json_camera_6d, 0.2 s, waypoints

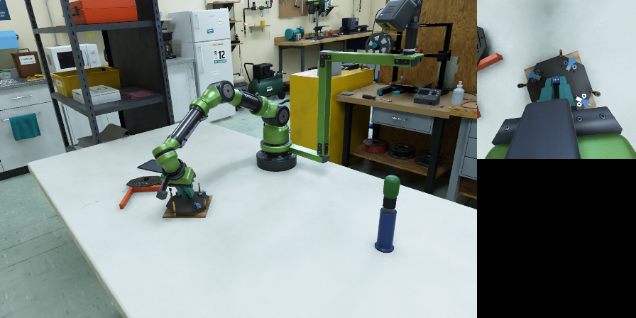R -172 113 1158, 18 58 79, 97 4 -25, 15. Camera 590, -6 -92 -38
{"arm": {"position": [-0.172, 0.113, 1.158], "rotation": [0.171, -0.813, 0.556, 0.969, 0.036, -0.245], "gripper": 0.015}}

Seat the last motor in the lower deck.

{"arm": {"position": [-0.173, 0.116, 1.155], "rotation": [0.171, -0.813, 0.557, 0.969, 0.036, -0.245], "gripper": 0.010}}
